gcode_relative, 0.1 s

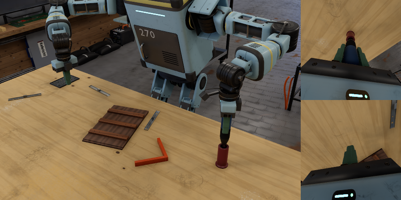R 452 -270 154, 0 0 -100, -98 20 0, 0. L 374 526 177, 0 0 -100, -87 -50 0, 35. Base. Camera 1262 930 836, -66 -56 -50, -63 78 -3

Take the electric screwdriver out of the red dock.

T1 G91 G1 X0.0 Y0.0 Z0.0 A0.0 B0.0 C0.0 S0.8
T2 G91 G1 X-0.1 Y-0.1 Z16.7 A0.0 B0.0 C0.0 S0.4
